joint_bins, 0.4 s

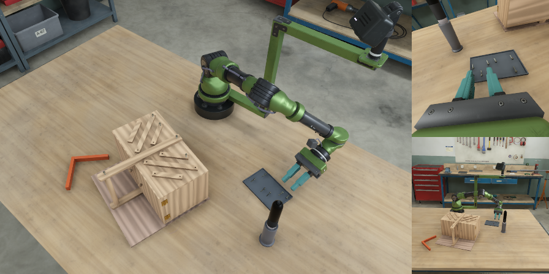R joints -63 70 48 81 -146 138 -85, 165 450 801, 86 -23 -45, -25 -97 0, 30. Camera 813 622 1745, -50 -41 -76, -63 77 0

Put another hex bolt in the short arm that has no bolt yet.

132 132 127 128 127 125 132 30
